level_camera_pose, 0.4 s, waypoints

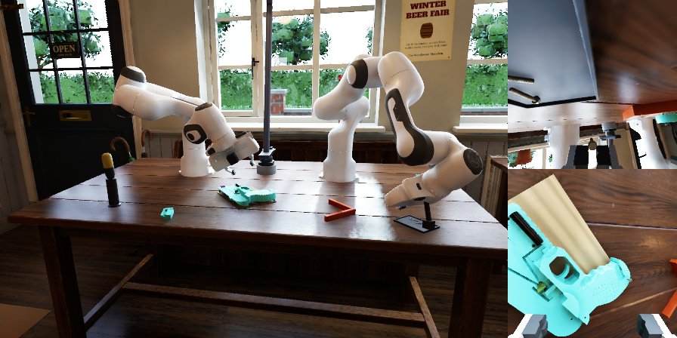R -54 341 1338, 48 87 14, 87 -45 -17, 74. L 471 416 1078, -36 68 64, -91 -11 -39, 6. Camera 474, -1 25 97, 100 2 0
R487585584548587514587455483074 L618604520464568564409489461006

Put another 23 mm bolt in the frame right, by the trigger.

R477588591536593493583465457074 L601602526468570564407464494000
